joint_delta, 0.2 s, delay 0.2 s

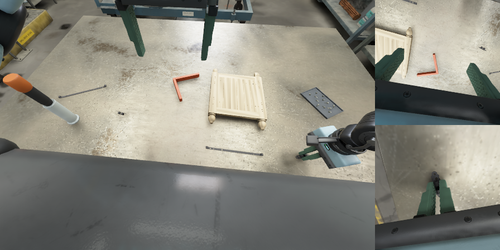R joints 75 85 -66 128 -106 76 -61, 353 -397 777, 0 0 -100, 97 26 0, 9. L joints 129 18 -65 101 -75 115 -92, 428 58 1089, 0 0 -100, 0 100 0, 110. Torso joints 366. Base. Head 5 63. Camera 192 6 1247, 46 4 -89, 10 -100 0

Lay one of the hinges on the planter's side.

R534513541518556556507499 L500500500499500500499500
